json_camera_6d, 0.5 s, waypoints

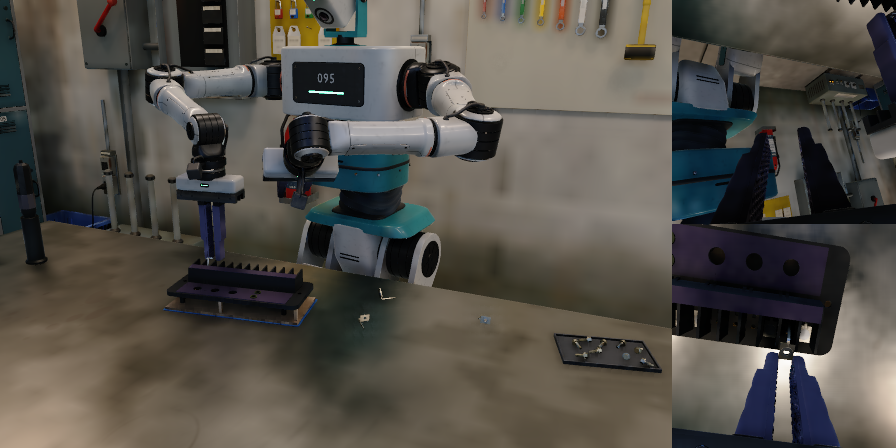R -254 61 1213, 0 95 30, -97 -8 24, 12. L -90 -67 1156, -19 26 95, -98 1 -20, 28. Base. Camera 495, 0 -96 -29
{"right": {"position": [-0.254, 0.061, 1.213], "rotation": [-0.256, 0.294, -0.921, -0.967, -0.079, 0.244], "gripper": 0.012}, "left": {"position": [-0.090, -0.067, 1.156], "rotation": [0.058, 0.965, -0.254, -0.981, 0.008, -0.196], "gripper": 0.028}, "base": [0.000, 0.000, 0.000]}

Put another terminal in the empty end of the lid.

{"right": {"position": [-0.254, 0.069, 1.215], "rotation": [-0.257, 0.295, -0.920, -0.966, -0.105, 0.236], "gripper": 0.000}, "left": {"position": [-0.090, -0.067, 1.156], "rotation": [0.051, 0.964, -0.259, -0.982, 0.001, -0.189], "gripper": 0.028}, "base": [-0.001, 0.000, 0.000]}
